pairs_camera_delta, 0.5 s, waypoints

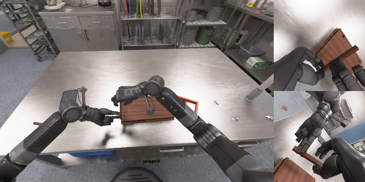R -82 65 585, -28 42 86, -96 -8 -28, 24, tips 15 28 124, 24 66 125, 6 67 125, -10 40 66, -21 39 60. L -92 120 573, 97 7 25, 25 -42 -87, 6, tips 15 -36 124, 23 -57 125, 6 -57 125, -10 -43 56, -22 -42 51. Base. Camera 604, 0 -67 -74

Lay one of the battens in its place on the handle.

R: position x=-1 y=+3 z=+4 rotation rx=+0.0 ry=-0.1 rz=+0.0 grip=-1 thumb thumb_x=+0 thumb_y=+3 thumb_z=+0 index index_x=+0 index_y=-2 index_z=+0 middle middle_x=+0 middle_y=-2 middle_z=+0 ring ring_x=+0 ring_y=+0 ring_z=+0 little little_x=+0 little_y=+0 little_z=+0 | L: position x=+0 y=+0 z=+0 grip=-6 thumb thumb_x=+2 thumb_y=-14 thumb_z=-5 index index_x=-1 index_y=+7 index_z=-3 middle middle_x=+0 middle_y=+6 middle_z=-2 ring ring_x=+0 ring_y=+0 ring_z=+0 little little_x=+0 little_y=+0 little_z=+0
